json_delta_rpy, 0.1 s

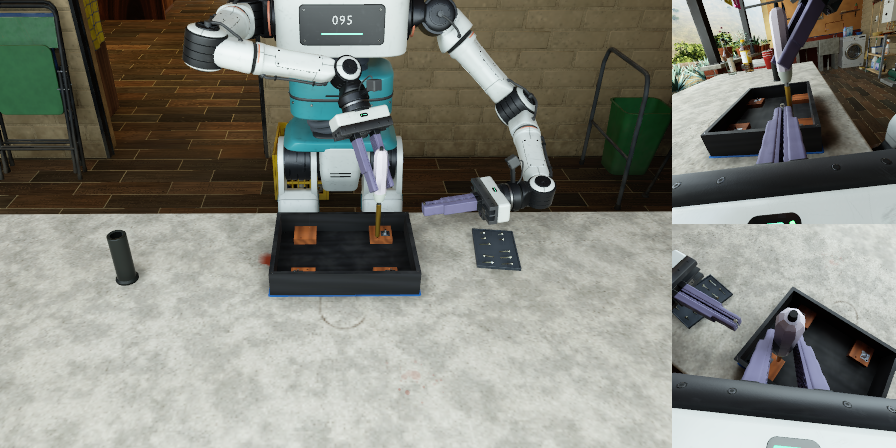R 463 79 166, 58 29 -76, 46 -89 0, 28. L 459 188 100, 11 -99 -10, -99 -11 0, 2. Base. Camera 1538 -31 781, -83 1 -56, 1 100 0

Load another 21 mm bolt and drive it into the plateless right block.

{"right": {"grip": 0.00}, "left": {"grip": 0.00}}
